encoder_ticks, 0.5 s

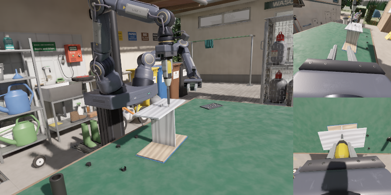R joints -7 27 0 88 -21 69 10, 495 -210 343, 0 0 -100, 10 -100 0, 33. L joints 62 58 38 112 44 41 30, 439 147 207, 34 -92 -19, -94 -35 0, 32. Torso joints 595. Base. Camera 929 -908 436, -61 76 -23, 79 61 -7
1969,2351,2049,3047,1805,2837,2159,33,2752,2707,2479,3327,2548,2515,2394,32,595,0,0,2048

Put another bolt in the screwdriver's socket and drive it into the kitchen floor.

1968,2356,2049,3045,1805,2834,2160,0,2752,2707,2479,3327,2548,2515,2394,32,596,0,0,2048
